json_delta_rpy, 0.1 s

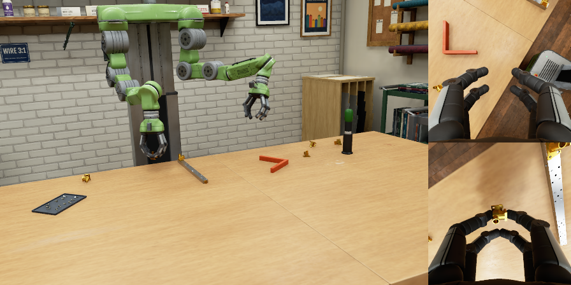R 569 -151 830, 13 -6 -99, 42 91 0, 17, tips 18 -16 146, 18 17 146, -18 6 142, -18 -6 142. L 506 336 930, 21 -37 -91, -87 -50 0, 40, tips 18 28 146, 18 -28 146, -18 -28 146, -18 28 146. Base. Camera 2014 -424 1242, -91 34 -25, 36 93 -5

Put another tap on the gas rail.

{"right": {"position": {"x": 3.5, "y": 21.7, "z": 1.0}, "rotation": {"roll": 0.1, "pitch": 0.0, "yaw": 4.3}, "grip": 0.02}, "left": {"grip": 0.32}}
